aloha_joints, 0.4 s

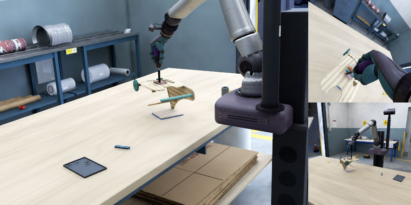R joints 9 24 -10 93 9 26 -7, 612 -148 285, 1 0 -100, 96 -29 1, 26, tips 16 25 124, 22 66 125, 4 66 125, -12 61 122, -28 62 109. Torso joints 675. Base. Camera -511 1321 622, 60 -75 -28, -79 -60 -6
[0.157, 0.424, -0.172, 1.621, 0.159, 0.447, -0.123, 0.27, 0.016, 0.025, 0.124, 0.022, 0.066, 0.125, 0.004, 0.066, 0.125, -0.012, 0.061, 0.122, -0.028, 0.062, 0.109, 0.675, 0.000, 0.000, 0.000]

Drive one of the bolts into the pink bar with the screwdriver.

[0.212, 0.417, -0.119, 1.609, 0.190, 0.469, -0.209, 0.12, 0.019, 0.059, 0.111, 0.020, 0.045, 0.118, 0.005, 0.055, 0.121, -0.012, 0.061, 0.122, -0.027, 0.062, 0.109, 0.675, 0.000, 0.000, 0.000]
